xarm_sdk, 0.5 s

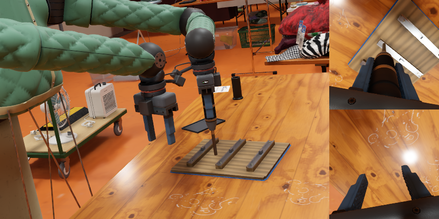R 659 -192 201, 0 0 -100, 94 -34 0, 60. L 717 43 190, 0 1 -100, -34 94 1, 35. Camera 1190 -1274 635, -41 87 -29, 91 38 -15
right.set_servo_cartesian([659.4, -191.6, 201.2, 179.9, -0.1, 70.1])
right.set_gripper_position(461)
left.set_servo_cartesian([716.6, 43.4, 190.3, 179.6, 0.4, -159.9])
left.set_gripper_position(269)

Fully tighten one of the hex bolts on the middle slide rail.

right.set_servo_cartesian([659.5, -191.6, 201.2, 179.9, -0.2, 70.1])
left.set_servo_cartesian([719.6, 42.2, 185.3, 179.7, 0.4, -159.9])
left.set_gripper_position(0)
